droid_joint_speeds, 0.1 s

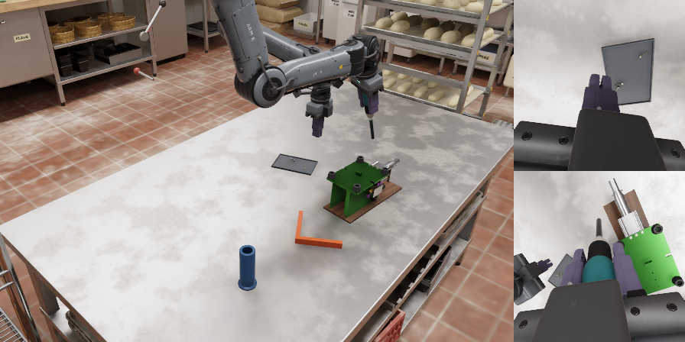R joints 11 -5 -30 85 -19 -75 29, 486 56 1057, 28 24 -93, 37 -92 -13, 34. L joints 3 19 -20 75 -46 -63 17, 373 230 878, 0 0 -100, -72 -69 0, 2. Torso joints 716. Base. Camera 51 -1184 1616, 6 84 -53, 100 -7 1

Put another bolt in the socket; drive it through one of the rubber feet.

[-0.25, 0.49, -0.63, 0.26, 0.42, 1.23, -0.11, 0.74, -0.03, -0.39, 0.71, 0.14, -0.01, -0.51, 0.73, 1.00, 0.000, 0.000, 0.000, 0.00]
